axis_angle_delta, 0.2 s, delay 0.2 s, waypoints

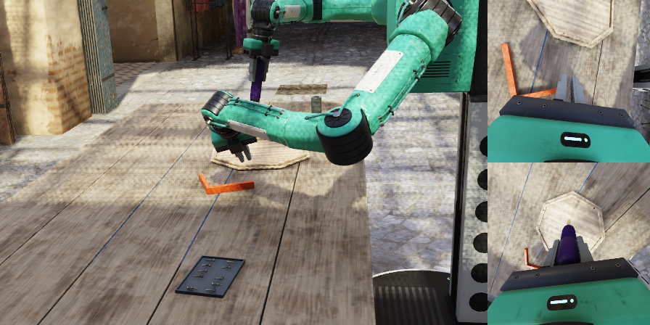R 549 -152 240, 15 3 -99, -70 -70 -13, 33. L 542 200 89, -16 -61 -78, -97 -6 25, 9. Base. Camera 268 1773 589, 17 -94 -31, -99 -16 -5

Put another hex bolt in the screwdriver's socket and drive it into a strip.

right position: 0.3 -6.9 -1.5; rotation: 0.04 -1.00 -0.06 4.5; gripper: 2.3
left position: -0.8 9.7 -0.1; rotation: 0.58 0.37 0.72 15.4; gripper: 1.0
base: -0.1 0.1 0.0
